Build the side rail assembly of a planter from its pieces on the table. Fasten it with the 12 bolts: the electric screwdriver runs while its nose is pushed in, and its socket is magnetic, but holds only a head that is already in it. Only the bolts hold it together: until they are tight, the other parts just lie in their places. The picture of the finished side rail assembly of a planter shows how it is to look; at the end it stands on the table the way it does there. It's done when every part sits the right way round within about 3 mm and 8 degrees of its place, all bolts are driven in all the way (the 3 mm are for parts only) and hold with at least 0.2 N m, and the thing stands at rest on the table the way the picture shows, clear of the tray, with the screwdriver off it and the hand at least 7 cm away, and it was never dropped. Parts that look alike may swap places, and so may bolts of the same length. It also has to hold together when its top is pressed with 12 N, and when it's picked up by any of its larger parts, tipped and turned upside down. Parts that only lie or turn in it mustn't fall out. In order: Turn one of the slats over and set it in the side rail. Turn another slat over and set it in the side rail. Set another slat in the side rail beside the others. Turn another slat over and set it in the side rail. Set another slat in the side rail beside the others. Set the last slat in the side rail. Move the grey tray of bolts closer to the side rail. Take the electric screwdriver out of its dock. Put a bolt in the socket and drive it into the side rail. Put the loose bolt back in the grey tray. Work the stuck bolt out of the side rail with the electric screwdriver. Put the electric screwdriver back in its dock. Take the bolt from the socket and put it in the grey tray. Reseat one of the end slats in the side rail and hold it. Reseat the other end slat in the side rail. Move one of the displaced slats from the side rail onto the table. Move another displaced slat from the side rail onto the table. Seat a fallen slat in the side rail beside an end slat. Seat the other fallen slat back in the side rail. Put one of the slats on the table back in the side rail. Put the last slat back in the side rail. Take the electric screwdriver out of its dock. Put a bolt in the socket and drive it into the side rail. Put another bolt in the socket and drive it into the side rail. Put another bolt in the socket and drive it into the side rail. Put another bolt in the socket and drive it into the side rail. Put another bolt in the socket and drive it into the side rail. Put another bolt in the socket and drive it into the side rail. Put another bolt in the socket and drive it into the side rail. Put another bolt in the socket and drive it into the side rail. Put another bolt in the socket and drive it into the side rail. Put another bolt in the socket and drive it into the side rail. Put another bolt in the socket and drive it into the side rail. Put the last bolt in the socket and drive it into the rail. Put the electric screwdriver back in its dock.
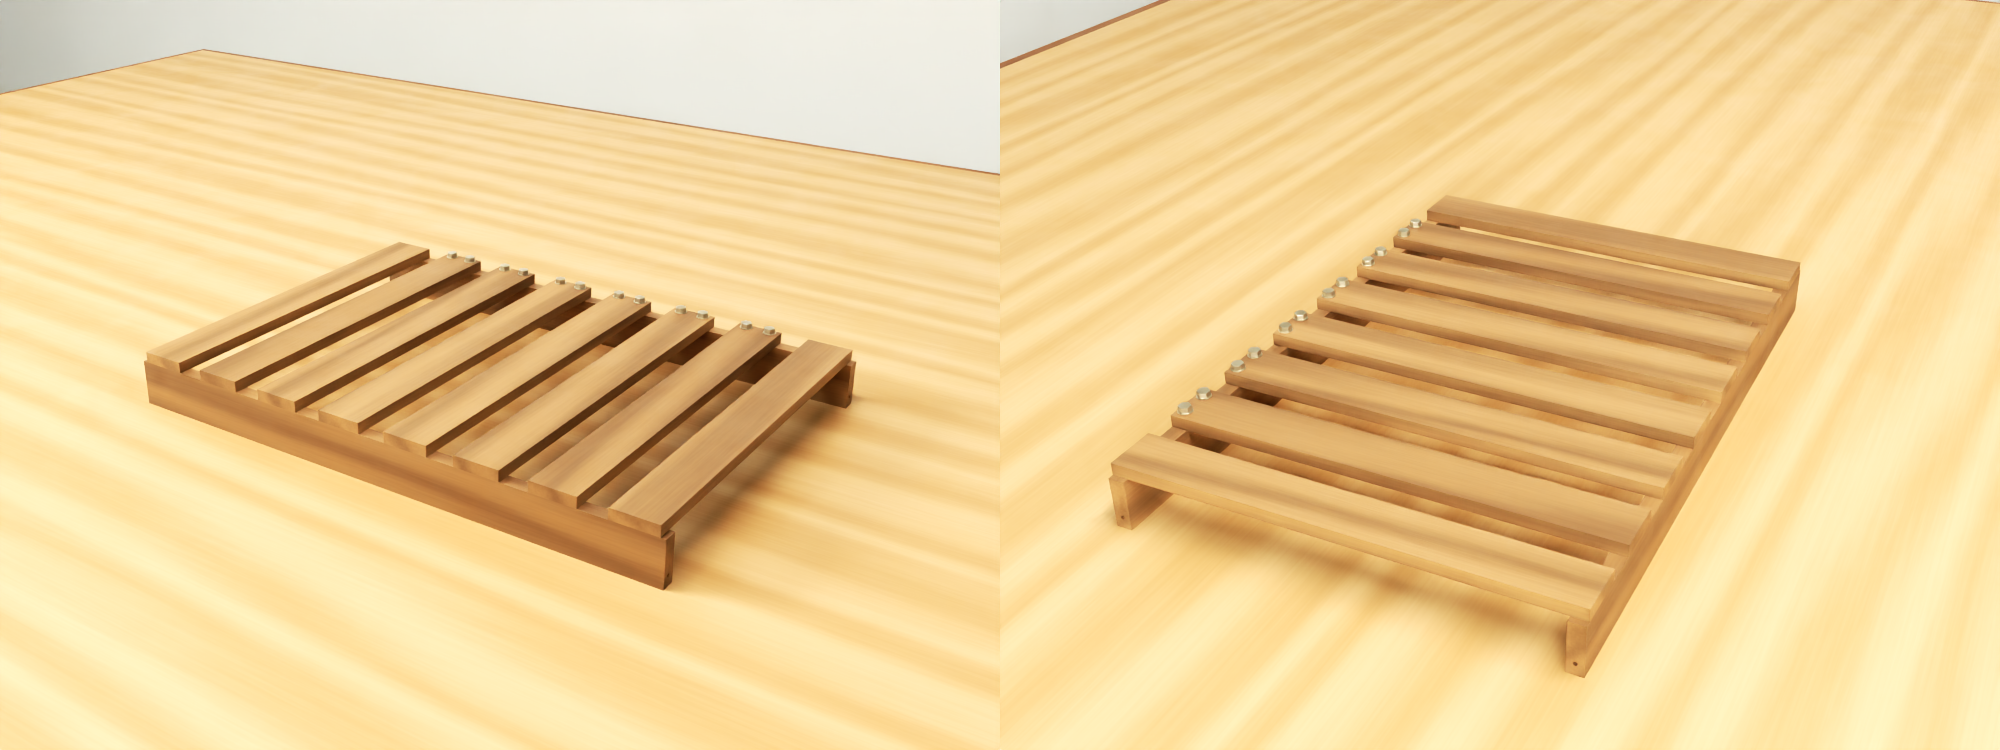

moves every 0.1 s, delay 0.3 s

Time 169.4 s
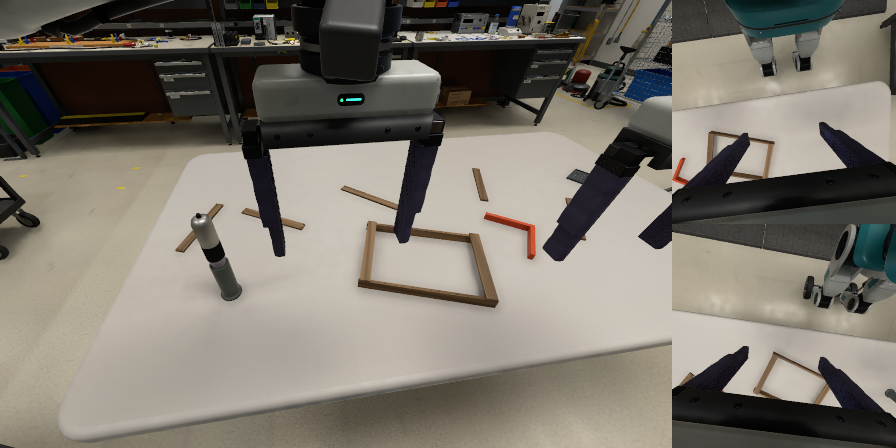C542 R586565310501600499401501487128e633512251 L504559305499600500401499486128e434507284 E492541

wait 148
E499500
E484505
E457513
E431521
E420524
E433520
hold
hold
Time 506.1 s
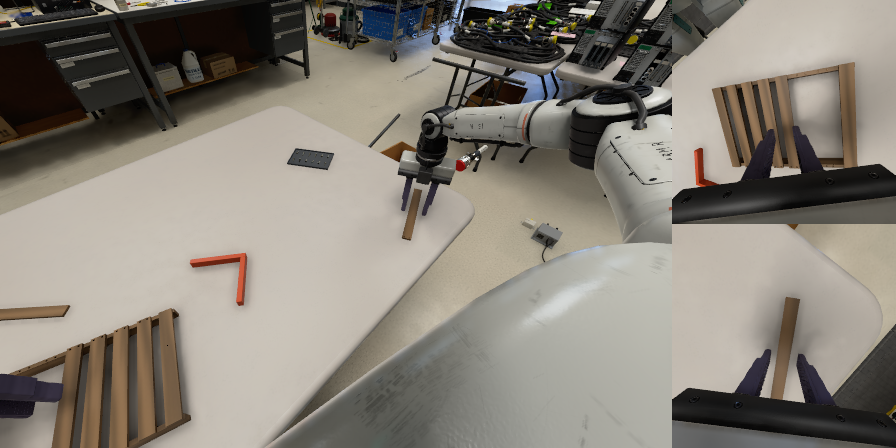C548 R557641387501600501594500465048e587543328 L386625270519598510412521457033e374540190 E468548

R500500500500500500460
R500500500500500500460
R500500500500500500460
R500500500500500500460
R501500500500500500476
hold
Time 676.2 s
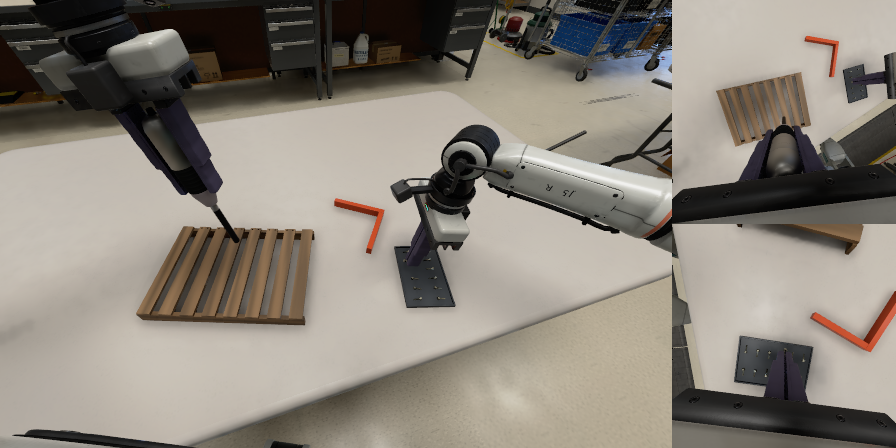C548 R542621330490599500498499600002e603550279 L453564320517598497598483489036e384519280 E506548

R464489512501503526500 L533511528499500482500
R465489513502503526500 L528509524499499485500
R465489513501504527500 L519506517500499489500
R466489512500503526500 L512502510500500493500
R468488510500503524500 L505500504
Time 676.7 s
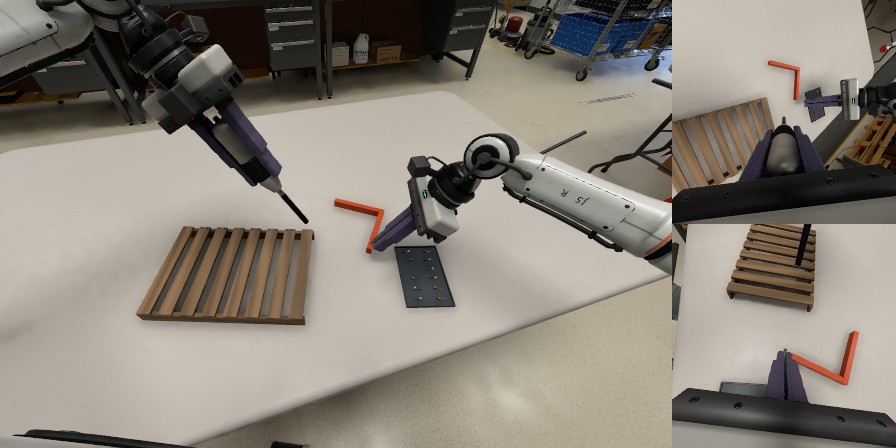C548 R521615336443582505505498600002e605558275 L474573338552585493584447490036e389528288 E506548

R471487508501503520500 L502499501
R478488506501502514500
R484490503500501509500
R491492502500500504500
R496495500
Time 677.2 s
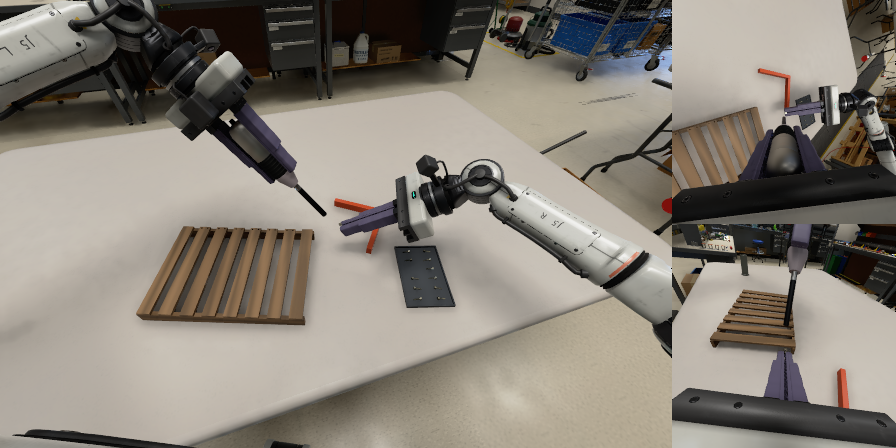C548 R503609342415551509511501599002e601572272 L478574342559580493580440491036e391532290 E506548

hold
R500500499
hold
hold
hold
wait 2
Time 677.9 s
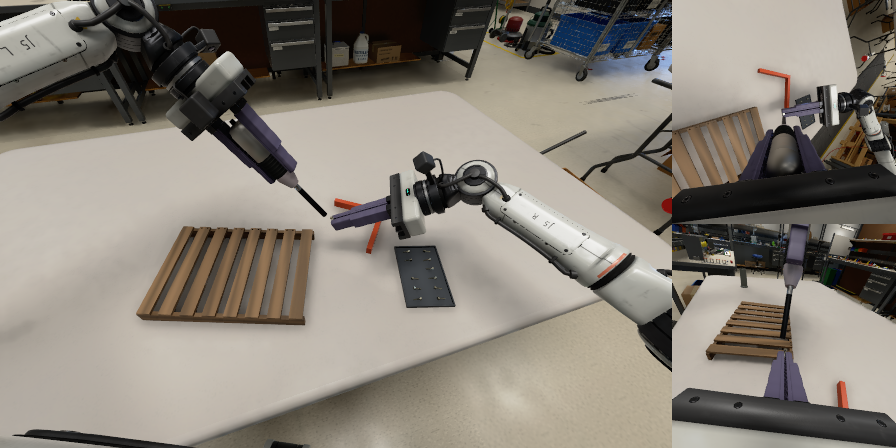C548 R500606342412546509511501599002e598574272 L478574342559580493580440491036e391532290 E506548

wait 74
R499499499
R498497497
R497494496
R496492496
R495493497
R496495499
R497496499
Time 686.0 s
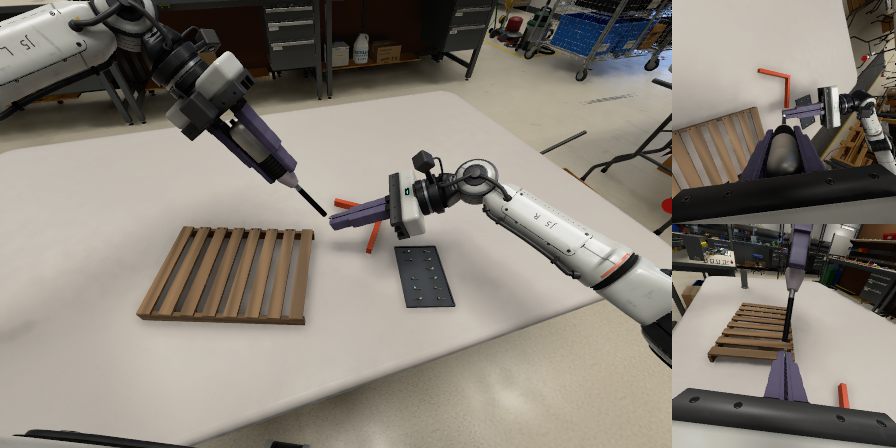C548 R499605341412546509511501599002e599573272 L478574342559580493580440491036e391532290 E506548

R498496499
R499497500
R498498500500500499500
R498499500499500497500
R498499500499500494500
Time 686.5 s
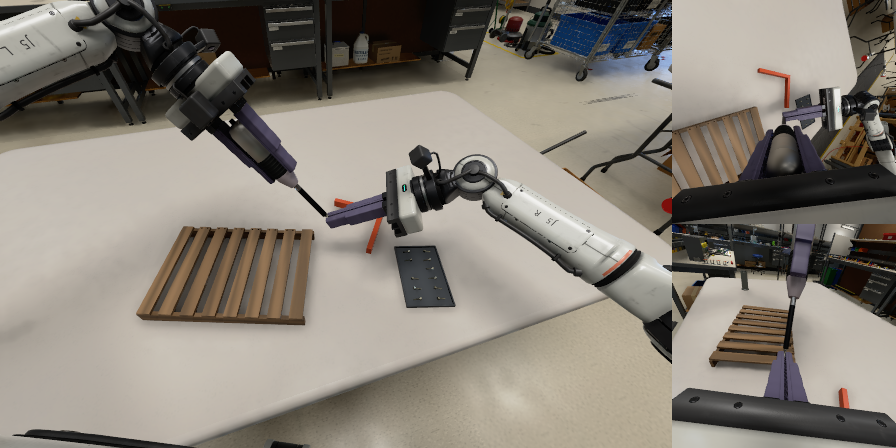C548 R497602341412547509511501599002e599572273 L478574342560580493579440491036e391532290 E506548

R499498500499500491500
R500498499499500489500
R501498499499500487500
R501498499499499487500
R501498499499499491500
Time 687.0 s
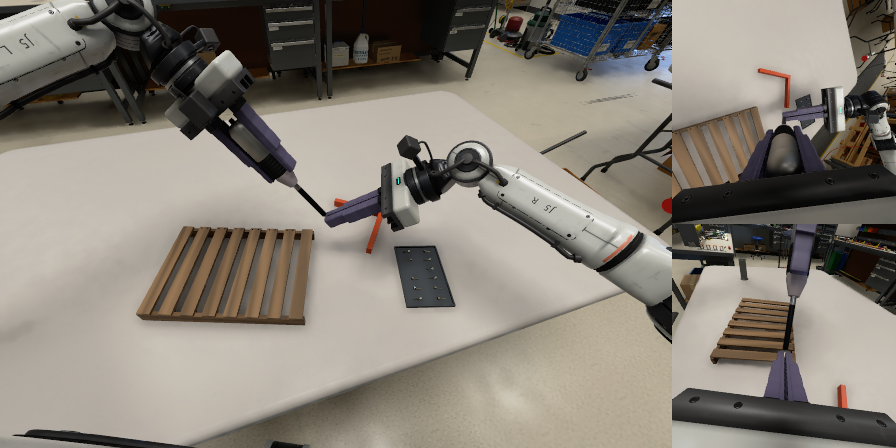C548 R497602341419557509512502599002e598568276 L478574342559580493580440491036e391532290 E506548

R500498500499500496500
hold
hold
hold
hold
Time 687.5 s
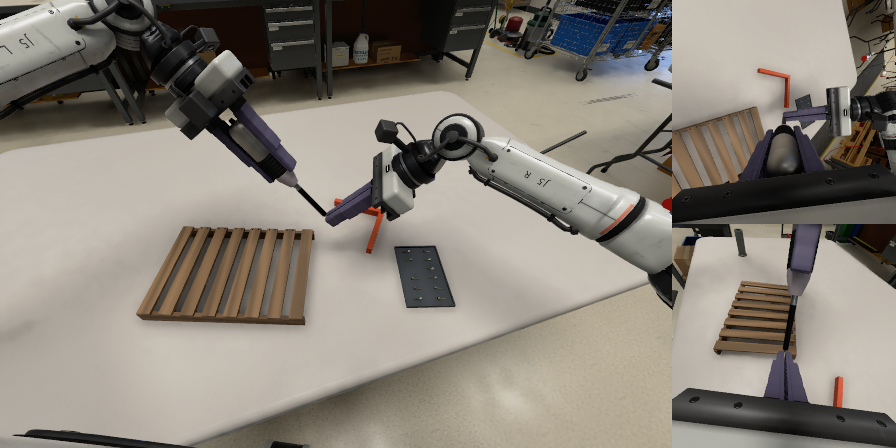C548 R498602341430571507512501599002e596559281 L478574342560580493579440491036e391532290 E506548

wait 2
L501500499502502500500
R500499499 L501500499507508499500
R501500499 L500500499511515498500
R500500499 L500500500514520498500e500500500
L500500500516522498500
L500500500517523499500
L501500500517524498500
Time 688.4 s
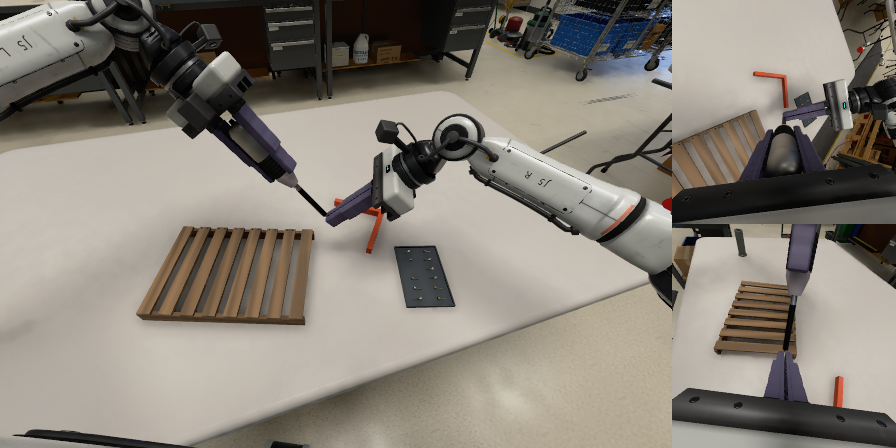C548 R498602340430571507512501599002e596559281 L478574341560580493577441476036e391533290 E506548

L500500500518525498500
R499499500 L500500500518525498500
L500500500518524498500
L500500500516522498500
L500500499512516499500
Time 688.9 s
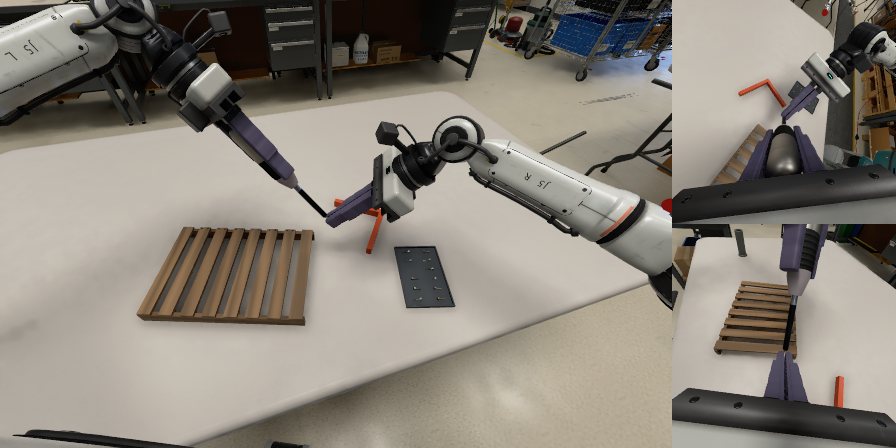C548 R498602340430571507512501599002e596559281 L478575342559580492552454428036e391534290 E506548

R500499500 L500499499506508500500
L501499500499498500500
L501500500494492501500
L500500500495494501500
hold
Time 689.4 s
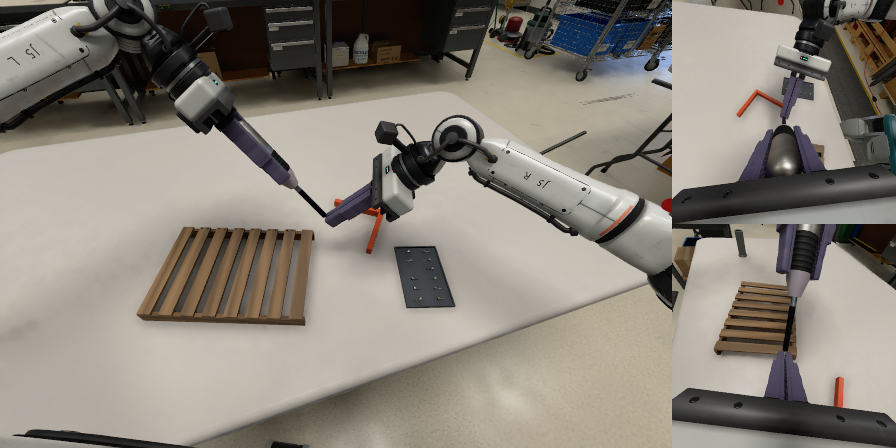C548 R498602340430571507512501599001e596559281 L478575342559581492523474406036e391536290 E506548

hold
hold
L500499500500500500500
hold
hold
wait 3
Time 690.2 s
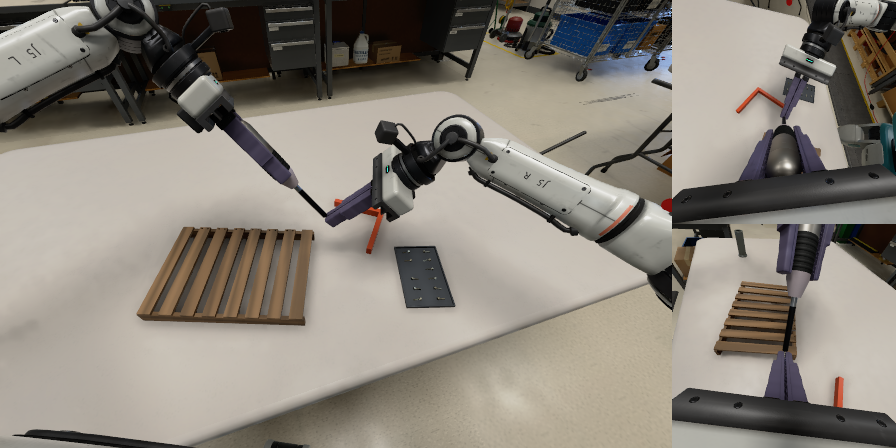C548 R498602340430571507512501599001e596559281 L478575342559580492530469410036e392536290 E506548

hold
hold
hold
hold
hold
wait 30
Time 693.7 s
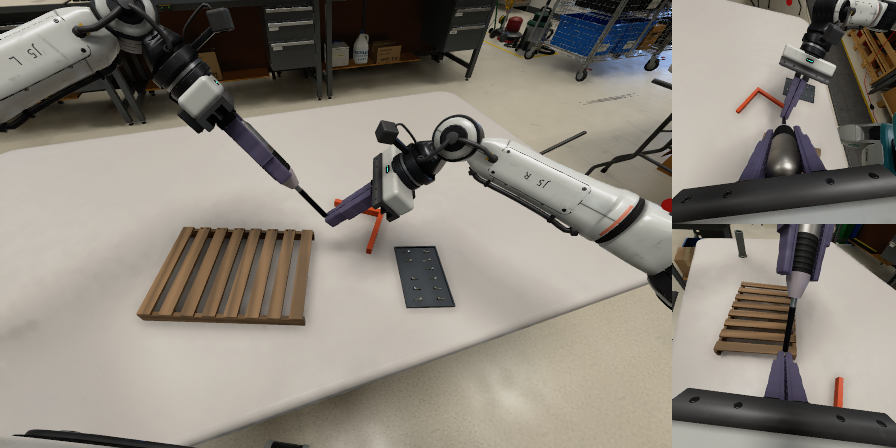C548 R498602340429570507512501599001e596559281 L478575342559580492530469410036e392536290 E506548

hold
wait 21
R500500499500500500524
hold
hold
R500500500
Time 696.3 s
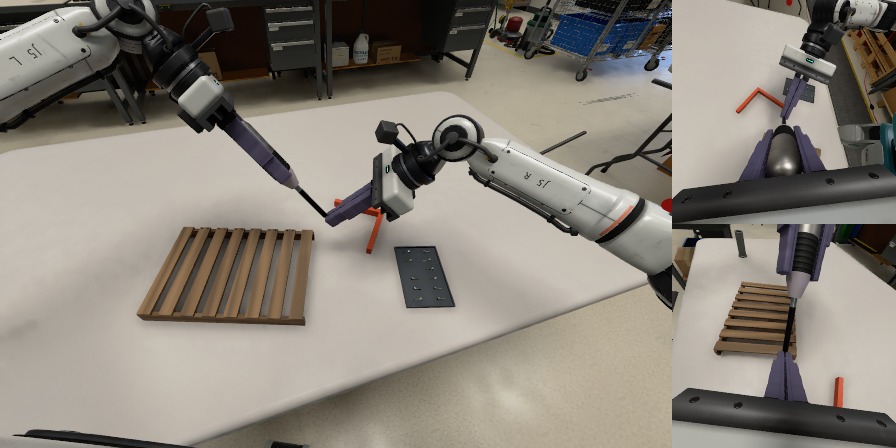C548 R498602340429570507512501599001e596559281 L478575342559580492530469410036e392536290 E506548

hold
R503499499
R507499498500500500485 L499499499500499500500
R516501496500500497500 L495500500499497502500
R525504494500499493500 L488500502497495504500
R534508490500499488500 L477501504494490508500
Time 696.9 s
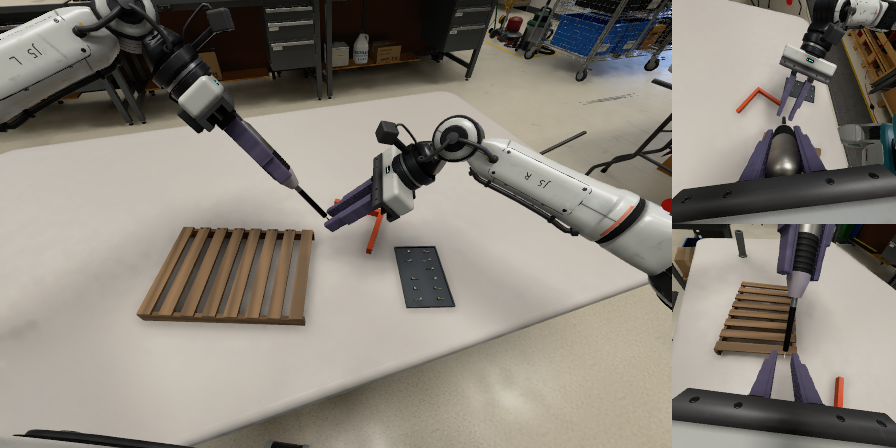C548 R498602340429570507512501599025e596559281 L478575342559581492530469410036e392536290 E506548

R541513485499498482500 L467503505492485511500
R545516483499498478500 L461504505491482514500
R547519482498498476500 L456505507491479516500
R548519481498497475500 L455505507492477516500e496486495
R547517480498497475500e504482501 L454504507494477516500
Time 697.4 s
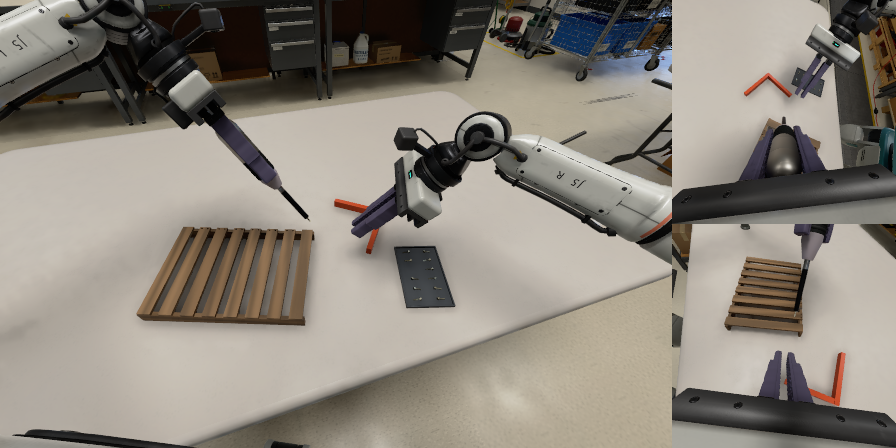C548 R513605335443582506510500599010e603555278 L468576343550586493547466419036e390534289 E506548

R543515481497497477500 L453503508495477516500
R538513483497498480500 L453503508496476516500
R527509488498498486500 L455504507498477515500
R516504493499499491500 L458505506499478514500
R508502497 L467507505500482511500
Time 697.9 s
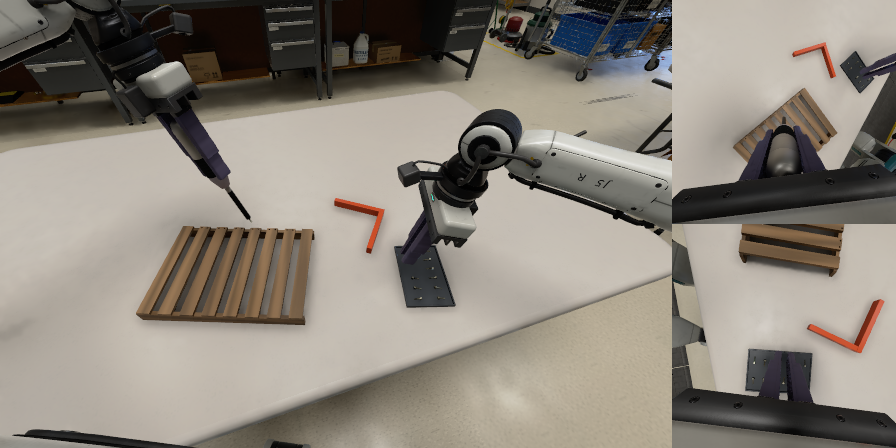C548 R539614325484599502505499600010e607546277 L444578347525597496584477452036e388527287 E506548

L477507504500488508500
L488505502500494504500
L496504501500498502500
L499502500
hold
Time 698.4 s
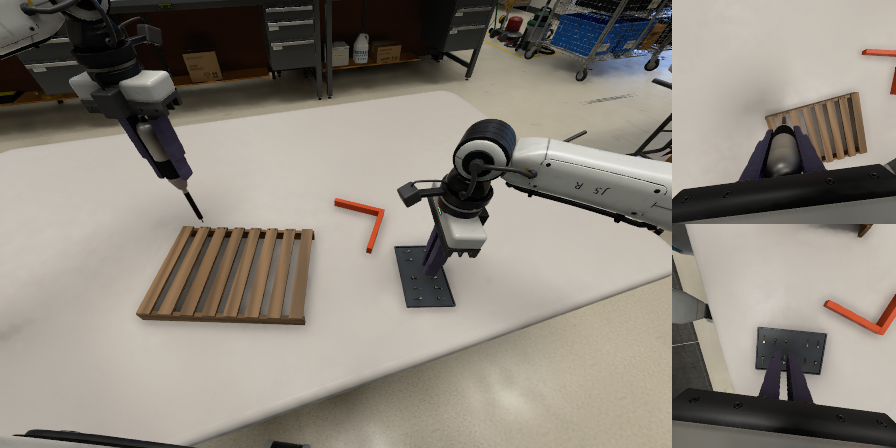C548 R548616322498600500504500600010e607544277 L424582350503600499599497486036e387526286 E506548

hold
hold
hold
hold
hold
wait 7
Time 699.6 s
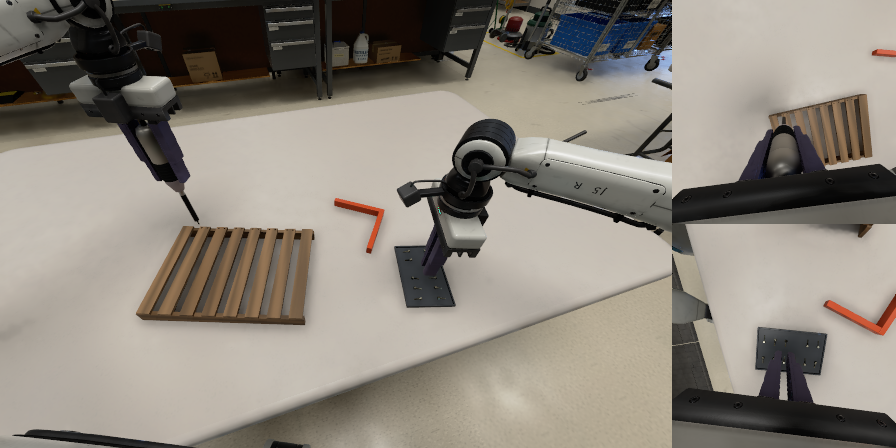C548 R547616322498600500504501600010e607544277 L422584350501600499599499488036e387526286 E506548

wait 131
R499504500 L500500500
R498509500 L500501501
R496515500500499499500 L499504502
R495520500 L499506503
R496518500 L499507502
R499514499 L500506500
R500509499 L500503500
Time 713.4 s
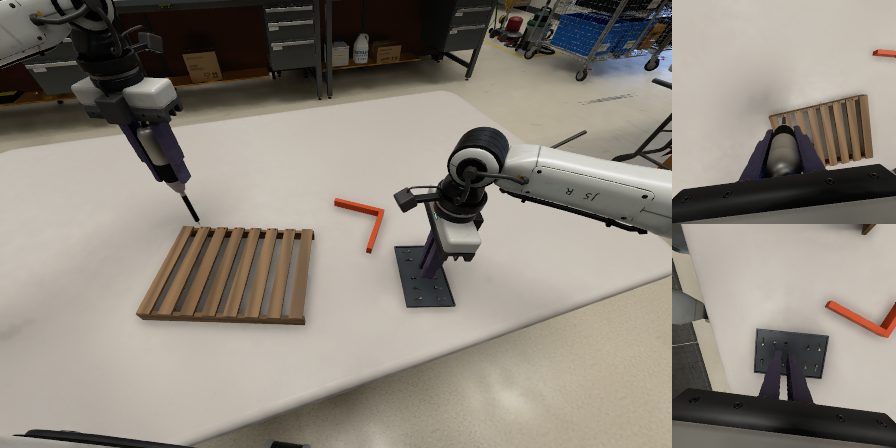C548 R546620322499600499503501600010e606546278 L422585351501600499599499488036e387527286 E506548

R500505500 L500501500
R500502501 L500500500
hold
hold
R500500500500500500490
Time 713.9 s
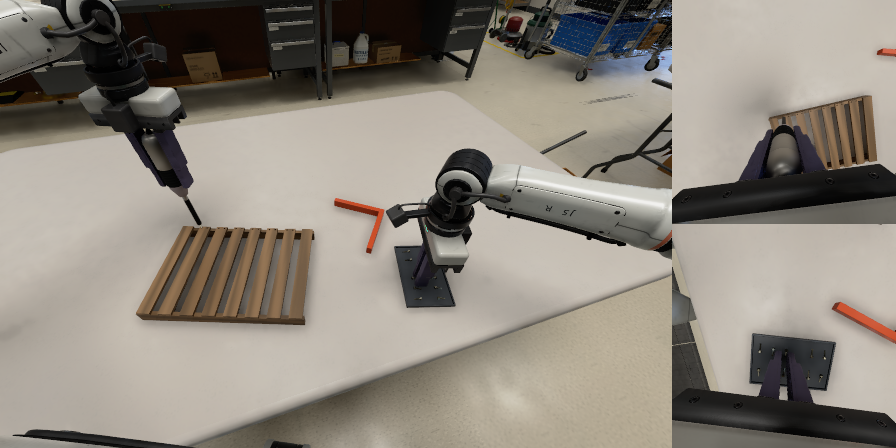C548 R545627322499600499503501600010e604549278 L422588351501600499599499488036e387528286 E506548

hold
hold
hold
hold
hold
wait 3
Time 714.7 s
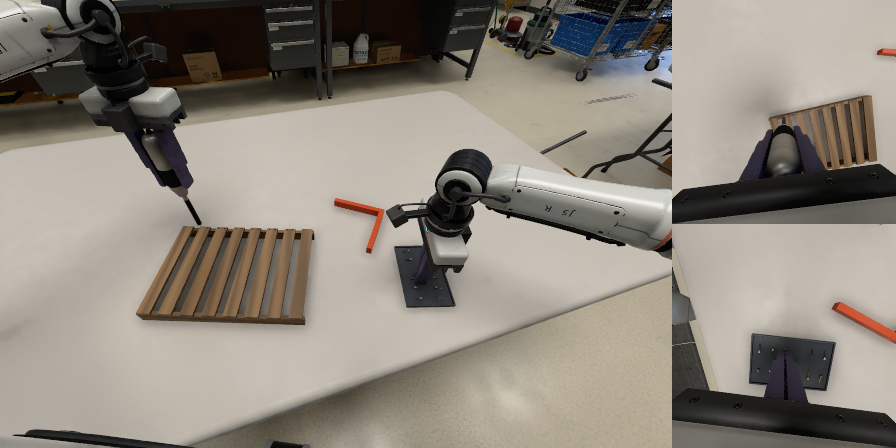C549 R547629322499600499502501600002e606551279 L423590350501600499599499489036e389530285 E506548

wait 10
L500501500
L500503499
hold
L499501500
hold
L500498500
hold
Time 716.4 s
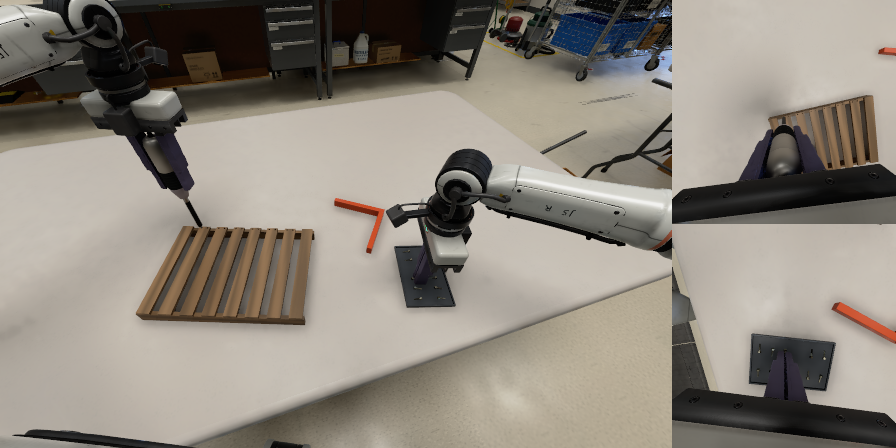C548 R545627322499600499503501600002e605549278 L422589351501600499599499488036e387528286 E506548

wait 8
L500499500
hold
L499500500
hold
L500500500
L500500500
hold
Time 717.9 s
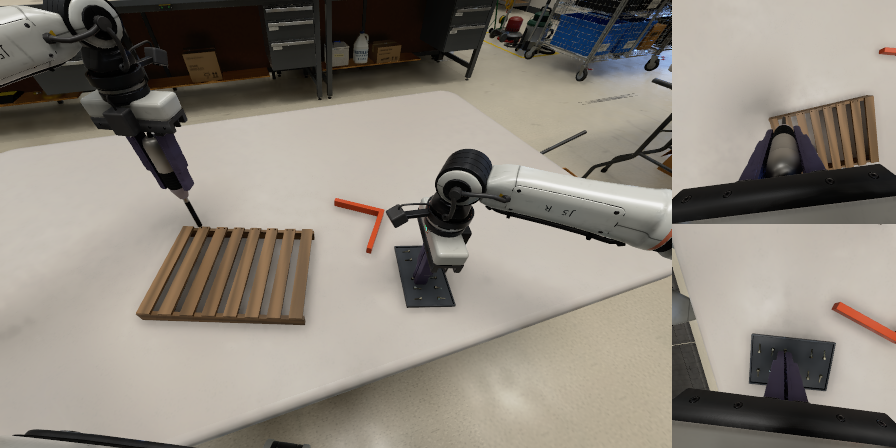C548 R545627322499600499503501600002e604549278 L422589351501600499599499488036e387528286 E506548

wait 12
L500501500
L500502500
hold
hold
L500502500
hold
hold
hold
hold
hold
hold
hold
hold
hold
hold
L500503500
L500504500
L500505500
hold
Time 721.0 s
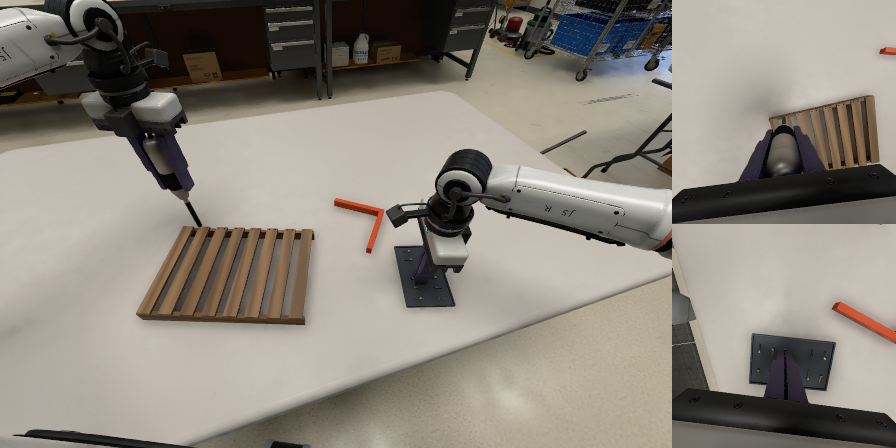C549 R547629322499600500502500600002e606551279 L423592350501600499599499489036e389530285 E506548

L500504500
hold
L500504500
hold
hold
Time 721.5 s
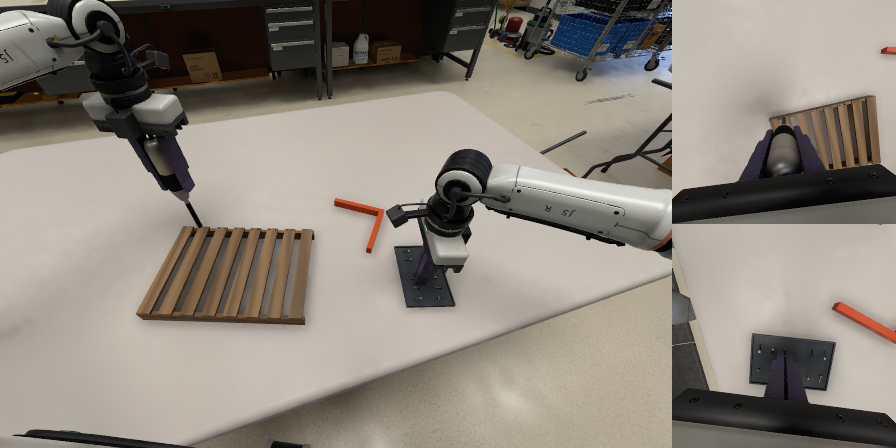C549 R547629322499600500502500600002e606551279 L423592350501600500599499489036e389531285 E506548

hold
L500503501
hold
hold
L500502500
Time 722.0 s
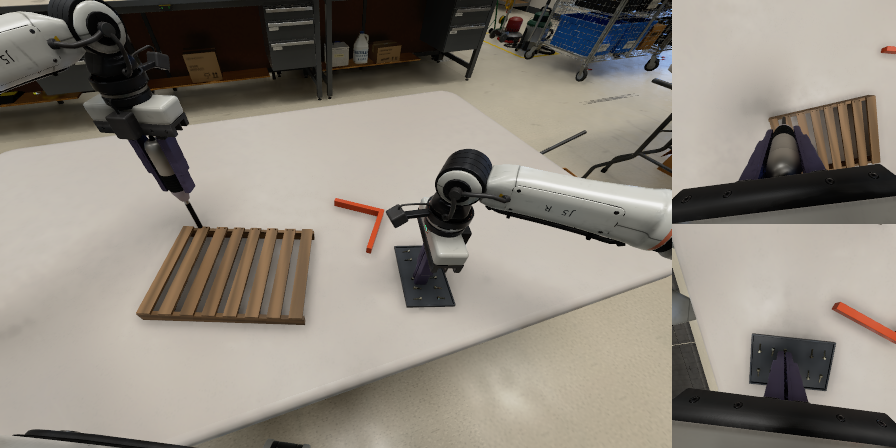C549 R547629322499600500502500600002e606551279 L423593350501600499599499489036e389531285 E506548

L500501499
L500500500
L500498501
L500498500
hold
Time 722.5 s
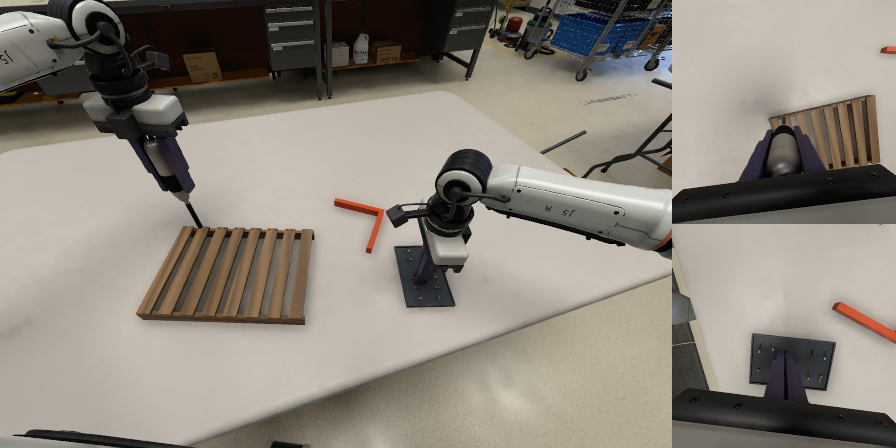C549 R547629322499600500502500600002e606551279 L423592350501600499599499489036e389531285 E506548

hold
L500498501
hold
hold
hold
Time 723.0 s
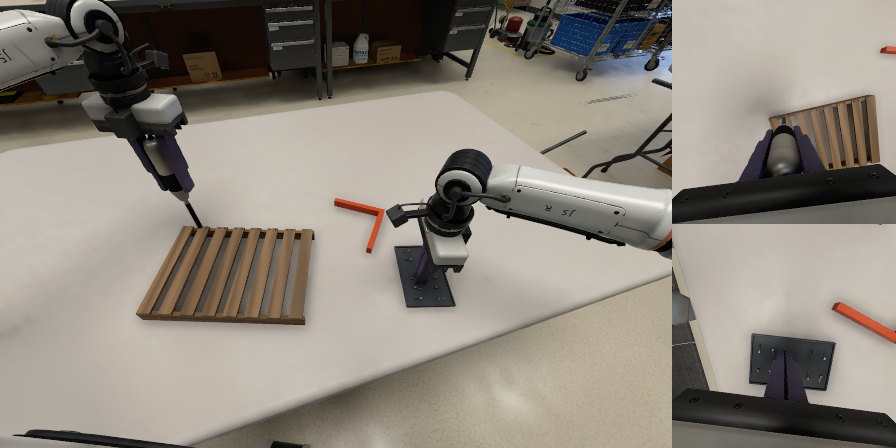C548 R545627322499600499503501600002e604549278 L422590351501600499599499488036e387529286 E506548

hold
hold
hold
hold
L500499500
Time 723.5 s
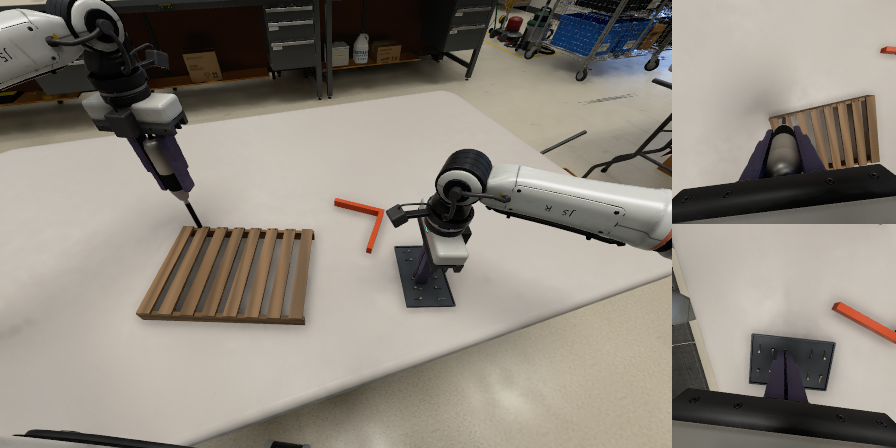C548 R545627322499600499503501600002e604549278 L422590351501600499599499488036e387529286 E506548

hold
hold
R500498500 L500500500
R500493501500500501500 L500503500
R497488503500500504500 L500504500
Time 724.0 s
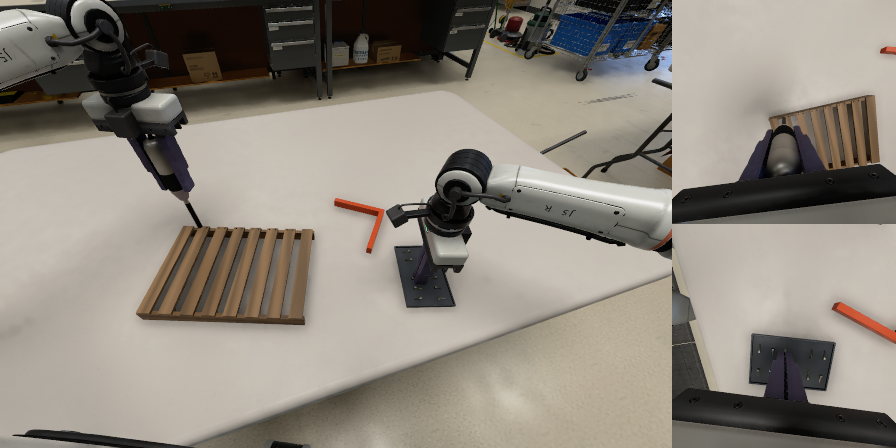C548 R545627322499600499503501600002e604549278 L422590351501600499599499488036e387529286 E506548

R493484505501501507500 L500505500
R486483508501502513500 L500505500
R478485512501501519500 L500505500
R474487515502502523500
R472488516502502525500
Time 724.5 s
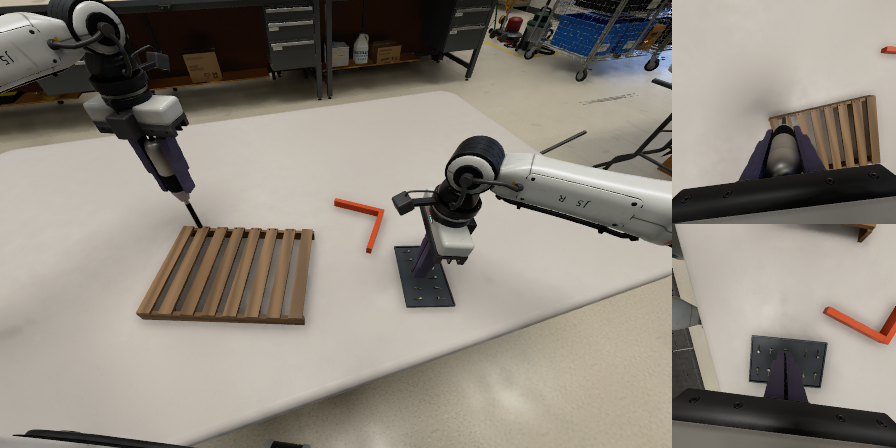C549 R545623324491600501503500600002e608550278 L423593350501600499599499489036e389531285 E506548

R471487517502502526500
R470486517502502527500 L499505499
R471486517502502527500
R472486516502503526500
R473486515502503525500
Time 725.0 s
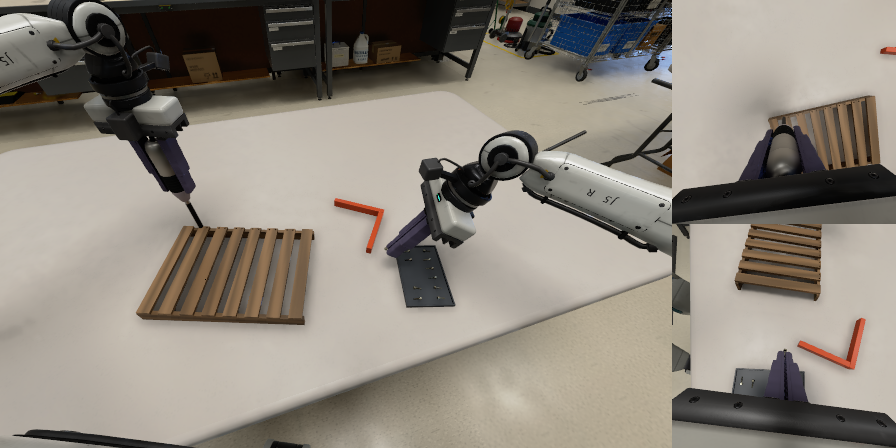C549 R531617331453588503506500600002e612556273 L423593350501600500599498489036e389531285 E506548

R475487514502502523500
R481490512501501518500 L498505500
R488493509501501512500 L499506501
R493496504500500506500 L500504499
R497499501500500502500 L499504499499501499500
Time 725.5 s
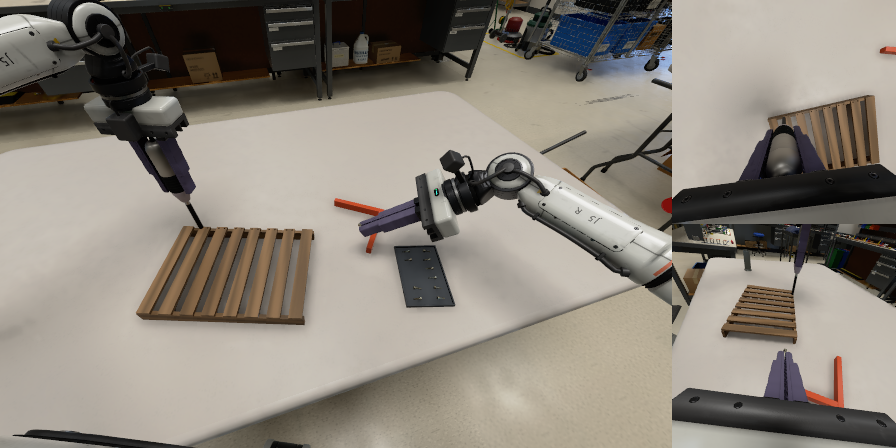C549 R514609340416554508510501599002e610569270 L423593350502600499599498489036e389531285 E506548

hold
hold
hold
hold
hold
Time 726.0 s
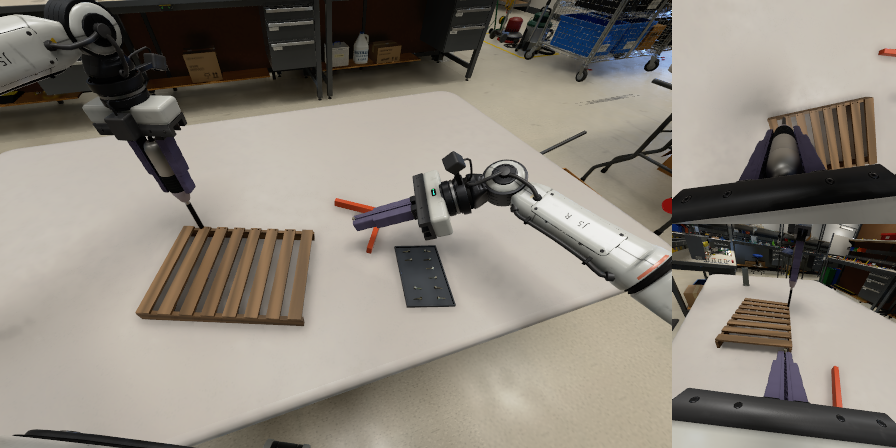C549 R512607341412546509510501599002e607573270 L423593350503600498599497490036e389532284 E506548

hold
hold
hold
L501504500
hold
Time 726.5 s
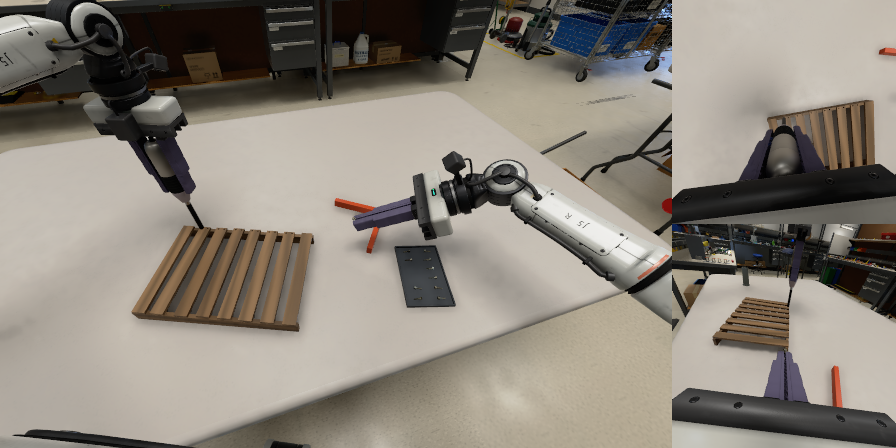C549 R512607341412547509510501599002e608573270 L423593350504600498599496490036e389531285 E506548

hold
hold
hold
hold
hold
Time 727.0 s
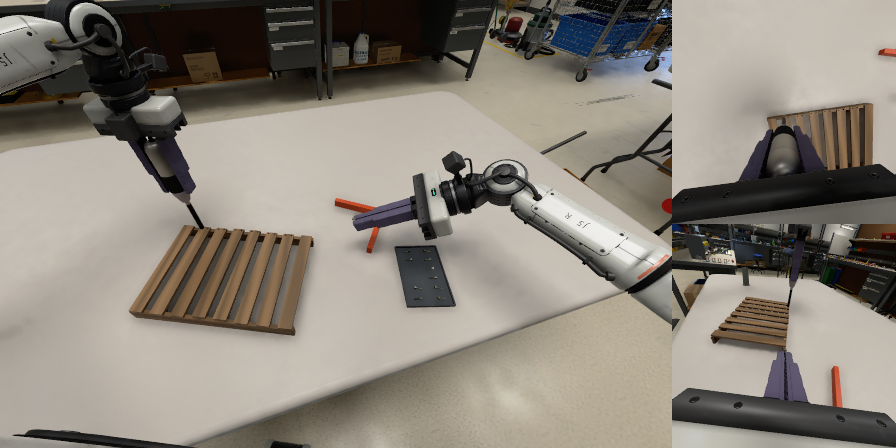C549 R512607341412547509510501599002e608573270 L423594350504600498599495490036e389532284 E506548

L498505498
L499505499
L499507498
L498505499
L500505500
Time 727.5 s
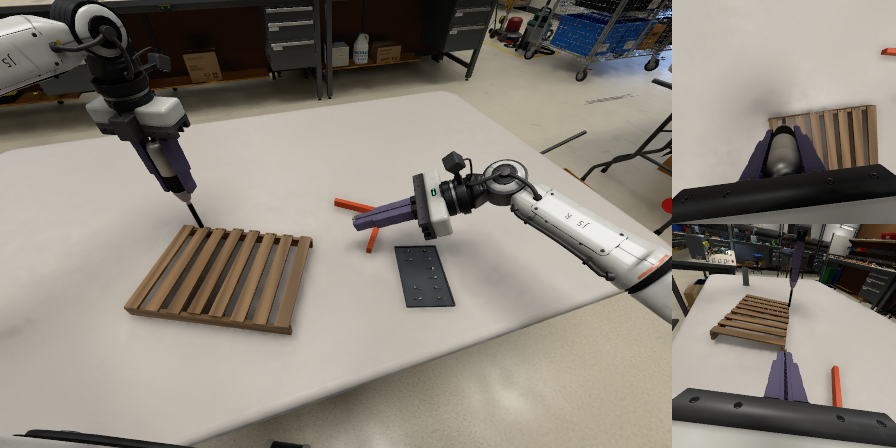C549 R512608341412546509510501599002e607573270 L423593351502600500599498489036e389531285 E506548

hold
hold
L498506498
hold
hold
